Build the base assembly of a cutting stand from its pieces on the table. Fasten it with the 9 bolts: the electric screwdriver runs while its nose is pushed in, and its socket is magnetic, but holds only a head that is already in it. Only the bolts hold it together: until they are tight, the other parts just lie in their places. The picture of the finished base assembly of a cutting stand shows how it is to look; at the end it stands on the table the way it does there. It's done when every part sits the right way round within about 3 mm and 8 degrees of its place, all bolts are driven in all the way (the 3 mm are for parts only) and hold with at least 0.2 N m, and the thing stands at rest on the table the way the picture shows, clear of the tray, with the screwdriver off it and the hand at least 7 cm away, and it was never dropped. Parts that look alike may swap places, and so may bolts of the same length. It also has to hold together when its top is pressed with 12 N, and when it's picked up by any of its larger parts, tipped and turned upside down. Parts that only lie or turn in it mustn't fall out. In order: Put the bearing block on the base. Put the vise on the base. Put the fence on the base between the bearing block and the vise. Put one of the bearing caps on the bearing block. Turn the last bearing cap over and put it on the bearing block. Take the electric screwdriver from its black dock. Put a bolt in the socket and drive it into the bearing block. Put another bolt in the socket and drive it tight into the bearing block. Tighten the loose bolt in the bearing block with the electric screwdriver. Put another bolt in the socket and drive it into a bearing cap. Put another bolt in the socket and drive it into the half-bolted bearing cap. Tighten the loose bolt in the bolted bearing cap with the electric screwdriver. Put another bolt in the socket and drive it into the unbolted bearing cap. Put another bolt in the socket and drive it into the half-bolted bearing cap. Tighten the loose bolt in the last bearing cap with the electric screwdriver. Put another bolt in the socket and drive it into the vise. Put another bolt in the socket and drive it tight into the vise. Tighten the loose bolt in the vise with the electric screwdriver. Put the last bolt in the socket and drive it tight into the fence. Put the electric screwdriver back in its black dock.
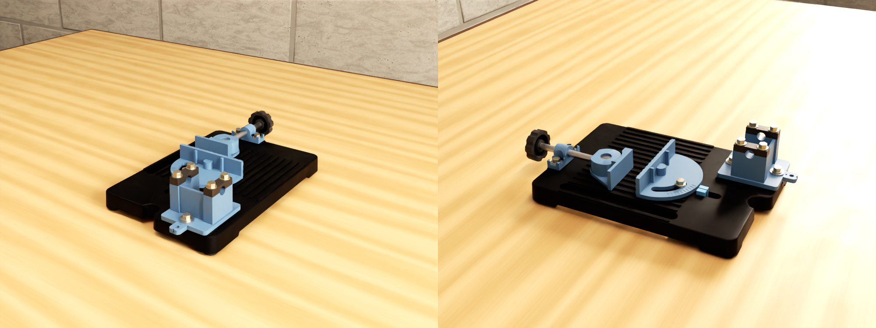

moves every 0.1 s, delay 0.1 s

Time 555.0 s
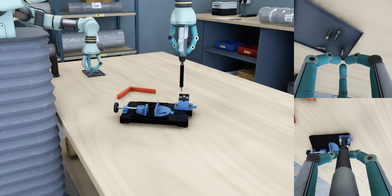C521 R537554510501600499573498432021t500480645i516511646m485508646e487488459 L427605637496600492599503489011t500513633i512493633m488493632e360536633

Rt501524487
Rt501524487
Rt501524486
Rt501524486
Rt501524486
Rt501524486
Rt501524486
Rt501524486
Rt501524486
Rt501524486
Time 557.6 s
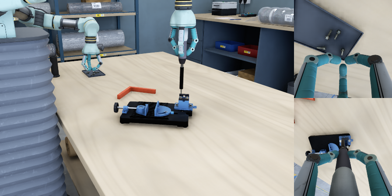C521 R536556511501600499573498432021t500480645i516511646m485508646e487489459 L427605637496600492599503489011t500513633i512493633m488493632e360536633

R499501498t501524486
Rt501524487
Rt501524487i470479476
Rt501524487
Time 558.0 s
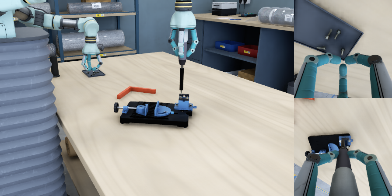C521 R536557511501600499573498432021t500480645i516511646m485508646e487490459 L427605637496600492599503489011t500513633i512493633m488493632e360536633

Rt501524487
Rt501524486i470478475
Rt501524486
Rt501524487
Rt501524487i470478476m527485481
Rt501524487
Rt501524487
Rt501524486
Rt501524486i470478475
Rt501524486
Rt501524486
Rt501524486
Rt501524486
Rt501524486
Rt501524486
Rt501524486
Rt501524486
Rt501524486
Rt501524486
Rt501524486
Rt501524486
Rt501524486
Rt501524486
Rt501524486
Rt501524486
Rt501524486
Rt501524486
Rt501524486
Rt501524486
Rt501524486
Rt501524486
Rt501524486
Rt501524486
Rt501524486
Rt501524486
Rt501524486
Rt501524486
Rt501524486
Rt501524486
Rt501524486
Rt501524487m527486482
Rt501524487
Rt501525487
Rt501525487i470478476
Rt501525487
Rt501525486i470478475
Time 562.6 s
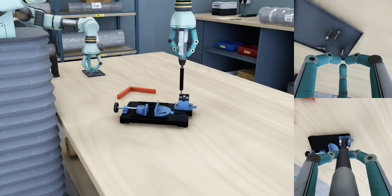C521 R536557511501600499573498432021t500480646i516510646m485508646e487490459 L427605637496600492599503489011t500513633i512493633m488493632e360536633

Rt501525486
Rt501525486
Rt501525486
Rt501525486
Rt501525486
Rt501525486m526486482
Rt501525486
Rt501525486
Rt501525486
Rt501525486
Rt501525486
Rt501525486
Rt501525486
Rt501525485
Rt501525485
Rt501525485
Rt501524486i470478476
Rt501524486
Rt501524486
Rt501525486
Rt501525486
Rt501525486
Rt501524486
Rt501524486
Rt501525486
Rt501525486
Rt501525486
R498498499t501524486 L499500499
R498499499t501524486 L499505499500500499500
R499500499t501525486 L498510499
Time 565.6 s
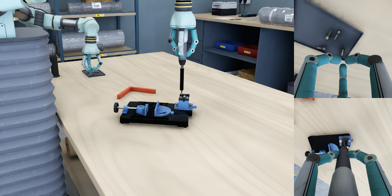C521 R536557511501600499573498432021t500480646i516510646m485508646e487490459 L427605637496600492599503489011t500513633i512493633m488493632e360536633

R499502499t501525486 L498514499
R499502499t501525486m526486483 L498515499
R498502498t501524486 L499513499
Rt501525486 L499509499t500495500i495503500m504502500
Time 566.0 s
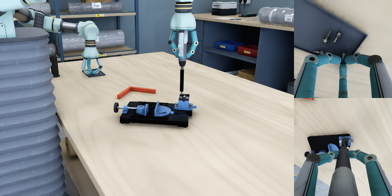C521 R536558511501600499573498432021t500480646i516510646m485508646e488490460 L427611637497600492599502489011t500513633i512493633m488493632e359538632

R498500498t501525486
R498500499t501525486 Lt500495500m504502500
R498500499t501525486 Lt500499500i499500500m504502500
R499500499t501524486 Lt500499499i498501498m501501499
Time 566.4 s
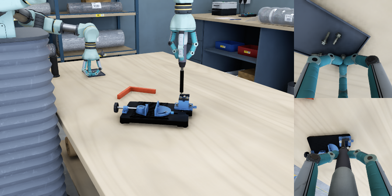C521 R536559511501600499573498432021t500480646i516510646m485508646e488491459 L427613637497600492599502489003t500509633i508495633m492495633e360539632

Rt501525486 Lt500496497i494503495m504502496
Rt501525486 Li495504496
Rt502524486 Lm503502498
Rt502524486
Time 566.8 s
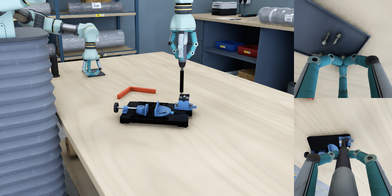C521 R536559511501600499573498432021t500480646i516510646m485508646e488491460 L427613637497600492599502489001t500509632i507495632m493496631e360540632

Rt502525486
Rt502525486
Rt502524486
Rt502524486
Rt502524486
Rt502525486
Rt502525486
Rt502524486 Li496505497m503501498
Rt502524486m525486483
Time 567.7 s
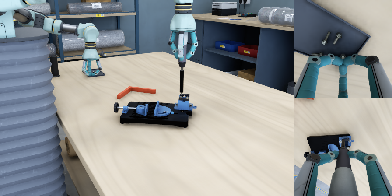C521 R536559511501600499573498432021t500480646i516510646m485508646e488491460 L427613637497600492599502489001t500509632i508495632m493496632e360540632

Rt502524486
Rt502525486
Rt502524486
Rt502524487
R498499499t502524486 L500497499
R498498500t502524486 L500493499e502502499
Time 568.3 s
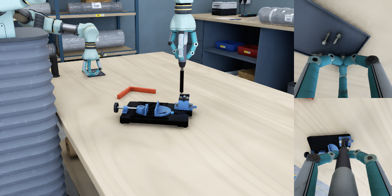C521 R536559511501600499573498432021t500480646i516510646m485508646e488491460 L427613637497600492599502489001t500509632i508495633m493496632e360540632

R497498500t502525486 L500489499m503501499
Rt502525486 L499485499
Rt502525486 L499477499i496505496
R498498499t502524486 L499466499
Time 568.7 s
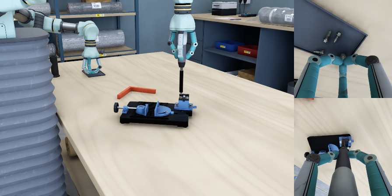C521 R536559511501600499573498432021t500480646i516510646m485508646e488491460 L427609637497600492599502489001t500509633i508495633m493496632e359539632

Rt502525486 L499458498499500499500t500496497i495505496m503502498
R499498499t502525486 L500454496499501498500t500495497i494506495
R499499498t502525486 L502458488497503496500t500495496m504502497
Rt502525486 L505469477494507493500t500494496i493506494m505503496
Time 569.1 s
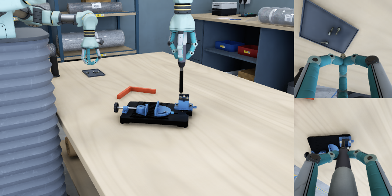C521 R536559511501600499573498432021t500480646i516510646m485508646e488491460 L427595636499600491599500488001t500509633i508496633m493496632e357533634

R499499498t502524486i470478475 L508481464491510488500t500496497i495505495m503501498
Rt502524486 L511490453489513483500i496505496m502501499
Rt502524486 L513494445487515480500
Rt502525486 L514497441487516477500
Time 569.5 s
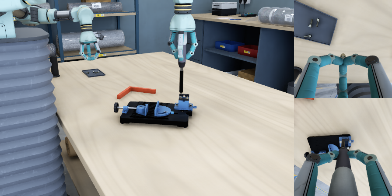C521 R536559511501600499573498432021t500480646i516510646m485508646e488491460 L431588623512597479596483476001t500509633i508496633m493496632e353532635

Rt502525486 L514497440488516476500
Rt502524486 L513498439489515474500e485530488
Rt502524486 L513498439490514474500
Rt502525486 L513498439491513473500
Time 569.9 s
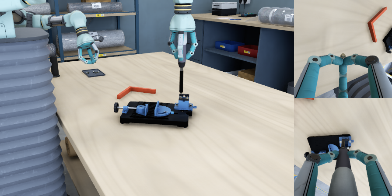C521 R536559511501600499573498432021t500480646i516510646m485508646e488491460 L437588601534586461579452463001t500509633i508496633m493496632e347540632

Rt502525486 L513498444492512474500
Rt502524486 L511498451493510477500m503502497
Rt502524486 L508498463495507483500
Rt502524486 L505498477497504489500
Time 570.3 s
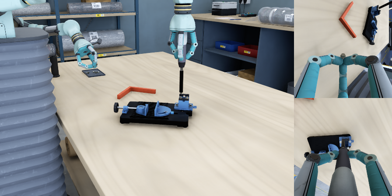C521 R536559511501600499573498432021t500480646i516510646m485508646e488491460 L442587580552567447553426459001t500509633i508496633m493496632e342553626

Rt502525486 L502499487499502494500m502501498
Rt502525486
Rt502525486
Rt502524486 Lm503502498
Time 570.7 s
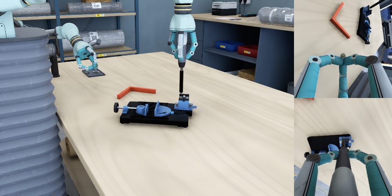C521 R536559511501600499573498432021t500480646i516510646m485508646e488491460 L443587576555564445548423459001t500509633i508496633m493496632e342555625

Rt502524486
Rt502525486 Lm502501498
Rt502525486
Rt502525486
Rt502524486 Lm503502498
Rt502524486
Rt502525486 Lm503501498
Rt502525486m525487484
Rt502525486
Rt502524486
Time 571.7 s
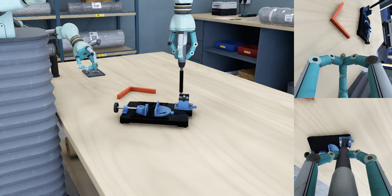C521 R536559511501600499573498432021t500480646i516510646m485508646e488491460 L443587576555564445548423459001t500509633i508496633m493496632e342555625

Rt502524486i470478476
R499500499t502525486
R499502498t502525486
R499503498t502525486i470478475
R498505498t502524487
R498505499t502524486i471478476
Rt502525486
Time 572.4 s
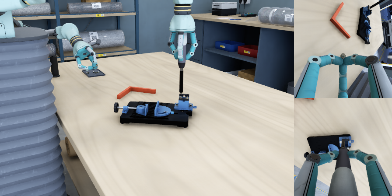C521 R536560511501600499573498432021t500480646i516510645m485508646e488492460 L443587576555564445548423459001t500509633i508496633m493496632e342555625

R499504498t502525486
Rt502525486 Lm503502498
Rt502524486
Rt502524486
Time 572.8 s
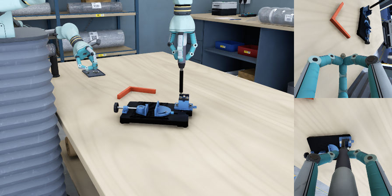C521 R536560511502600499573498432021t500480646i516510645m485508646e488492460 L443587576555564445548423459001t500509633i508496633m493496632e342555624

Rt502524486
Rt502524486
Rt502524486
Rt502524486
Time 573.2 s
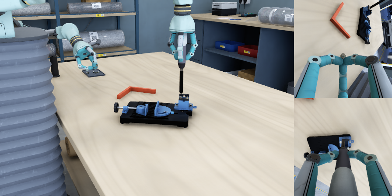C521 R536560511501600499573498432021t500480645i516510645m485508646e488492460 L443587576555564445548423459001t500509633i508496633m493496632e342555625

Rt502524486
Rt502524486
Rt502524486
Rt502524486
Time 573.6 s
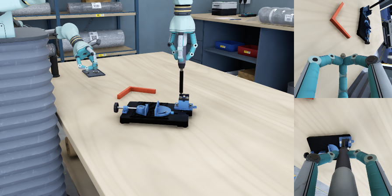C521 R536560511501600499573498432021t500480645i516510645m485508646e488492460 L443587576555564445548423459001t500509633i508496633m493496632e342555625

Rt502524486
Rt502524486
Rt502524486
Rt502524486
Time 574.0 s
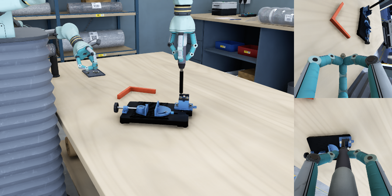C521 R536560511501600499573498432021t500480645i516510645m485508646e488492460 L443587576555564445548423459001t500509633i508496633m493496632e342555624

Rt502524486
Rt502524486
Rt502524486
Rt502524486 Lt500496498i496504497
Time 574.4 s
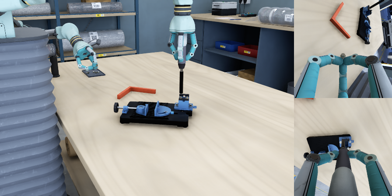C521 R536560511501600499573498432021t500480645i516510645m485508646e488492460 L443587576555564445548423459001t500509633i508496633m493496632e342555625

Rt502524486
Rt502524486m524486484
R499500499t502524486 Lm503502497
R498497498t502524486
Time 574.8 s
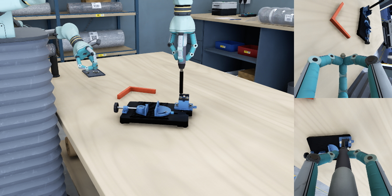C521 R536560511501600499573498432021t500480645i516510645m485508646e488492460 L443587576555564445548423459001t500509633i508495633m493496632e342555625

R498493498t502524486i470478476
R498488497t502525486
R498482497t502525486i470478475
R496478498501500500500t502525486 L499498499
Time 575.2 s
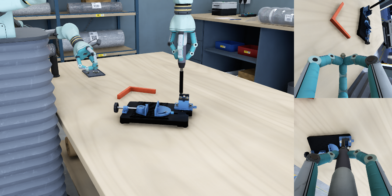C521 R536559511501600499573498432021t500480645i516510646m484508646e488491459 L443587576555564445549423459001t500509633i508495633m493496632e342555625

R492481501501500501500t502524486
R485486506502500502500t502524486
R475488512503500503500t502525486
R463489518504500505500t502525486m525487484
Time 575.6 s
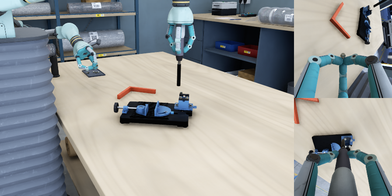C521 R533553512500600501573501432021t500480645i516510645m484508646e487487458 L443587576555564445548423459001t500509633i508495633m493496631e342555625

R454487522506500506500t502525486
R449485525507500507500t502525486
R446484525507500507500t502525486
R445484526507499508500t502525486
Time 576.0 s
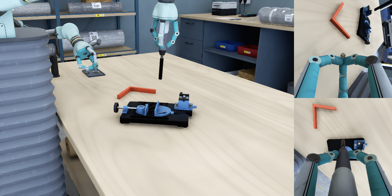C521 R517549521493599508573511433021t500480645i516510645m485508646e487485454 L443587576555564445548423459001t500509633i508495633m493496631e342555625

R445484526507500508500t502525486
R446485526507500508500t502525486
R445485526507500508500t502525486
R445485526507500508500t502525486
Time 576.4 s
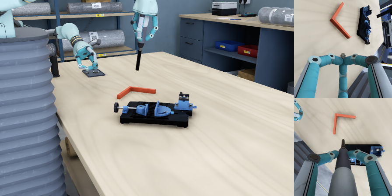C521 R497544531484597516572523434021t500480645i516510645m485508646e487484453 L443587577555564445549423459001t500509633i508495633m493496631e342555625

R445485526507500508500t502525486
R446486526507500507500t502525486
R449487524507499507500t502525486
R456488521506499506500t502525486i471478476
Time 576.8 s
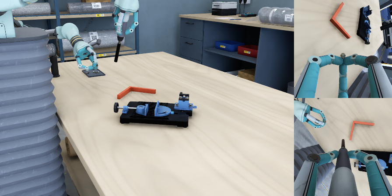C521 R477539541475594524569535437021t500480645i516511645m485508646e487486456 L443587577555564445548423459001t500509633i508495633m493496631e342555625

R466490515505500505500t502525486
R478493510503500503500t502525486
R488495504t502525486
R495496501501500501500t502525486
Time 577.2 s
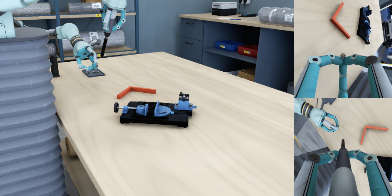C521 R465536547470591529567541439021t500481645i516511646m485508646e487487459 L443587577555564445548423459001t500509633i508495633m493496631e342555625

Rt502525486
Rt502525486
Rt502525486
Rt502525486
Rt502525486
Rt502525486
Rt502525486
Rt502525486
Rt502525486
Rt502525486m524487484
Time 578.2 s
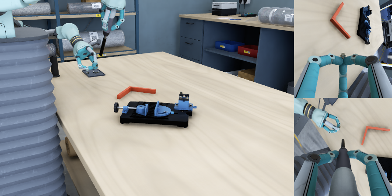C521 R465536548469591529567542439021t500481645i516511646m485508646e487487460 L443587577555564445548423459001t500509633i508495633m493496631e342555625

Rt502525486
Rt502525486
Rt502525486
Rt502525486
Rt502525486
Rt502525486
Rt502525486
Rt502525486 Lm503503497
R498499501499501500500t502525486 L499499499501501499500
R496501504499504501500t502525486 L499499499503503497500
R492504513497509503500t502525486 L499499499507509492500m503502497
R487507521495514504500t502525486 L500498499512515486500
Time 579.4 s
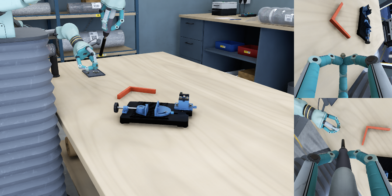C521 R464537549469591529565542437021t500481645i516511646m485508646e487487461 L443587577555563445546423456001t500509633i508496633m493497631e342555625

R484509528493518505500t502525486 L500498499518522479500
R483511530493520506500t502525486i471477476 L500498500523527474500
R485509525495517505500t502525486 L499498500526529471500
R489507517497512503500t502525486 L499499499527529471500
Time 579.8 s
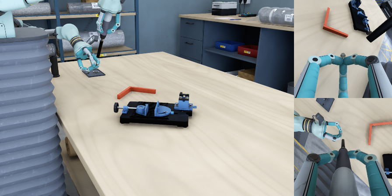C521 R459541559469591528546540421021t500481645i516510646m485508646e485489471 L443587577556561444509429431001t500509633i508496633m493496631e342553626

R493505508t502525486 L499499498523526474500
R496506503t502525486 L499499498519521479500
R497505501500501500500t502525486 L500498499513514486500
R497504501t502525486 L500498499508508492500
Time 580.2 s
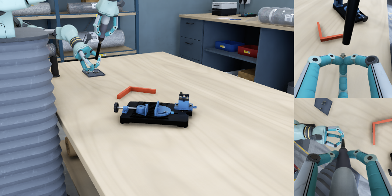C521 R457544563470591529539539417021t500481645i516510646m485508646e485491476 L443587577557559443467454418001t500509633i508496633m493496631e341551627

R498502500t502525486
R498502499t502525486
R498502499t502525486 L499499498
R498501499t502525486
